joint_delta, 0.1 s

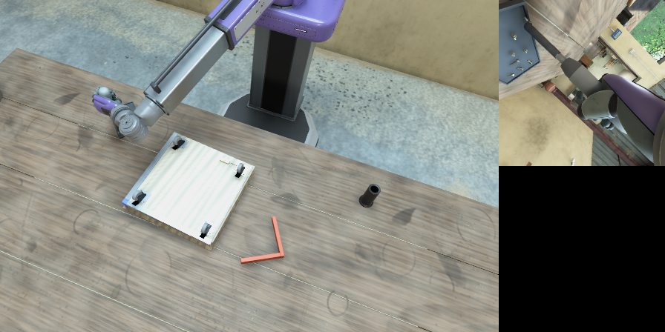R joints 19 73 277 -79 -98 13, 594 -410 161, -92 -39 -4, 39 -90 -17, 0, tips 35 64 102, 19 32 74, 6 29 74, -8 26 69, -20 27 71. Torso joints 690. Base. Camera 1275 283 1107, -51 -14 -85, -35 94 5

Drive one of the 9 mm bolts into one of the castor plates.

R500499501499499502501t499501499i500500499m500500501r499503483l502499477
